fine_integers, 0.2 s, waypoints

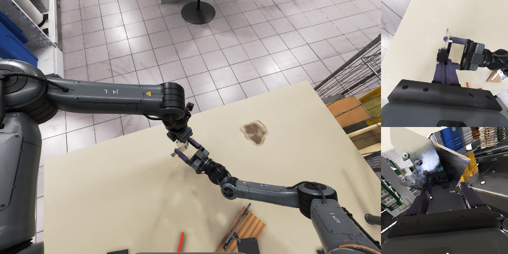R 406 36 161, 65 76 -1, -74 63 23, 75. L 413 40 253, -4 -4 -100, -65 -76 6, 5. Base. Head 0 69. Camera 216 0 893, 36 0 -93, 0 -100 0
40606,3637,16134,-5141,15639,8554,7548,41278,3997,25342,29000,-10686,-384,530,0,0,0,8,12015

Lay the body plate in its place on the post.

40743,3699,16198,-5134,15512,8562,8147,41184,3975,25435,28874,-10683,-543,0,-3,11,2,21,12015
